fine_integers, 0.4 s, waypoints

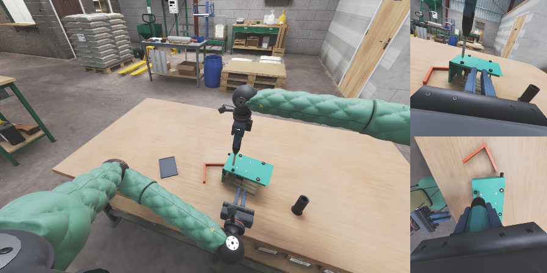R 716 69 290, -1 1 -100, 100 -2 -1, 34. L 559 11 170, 100 -2 -2, -2 -100 0, 11. Base. Camera 147 26 770, 74 24 -63, 31 -95 0
71640,6948,28975,-22295,-21933,-31,3361,55874,1091,16954,22359,-167,21869,1126,0,0,0

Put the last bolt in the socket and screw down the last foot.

71569,6797,28846,-22293,-21941,11,0,55037,621,17111,22332,-163,21894,1126,-1,-9,-5
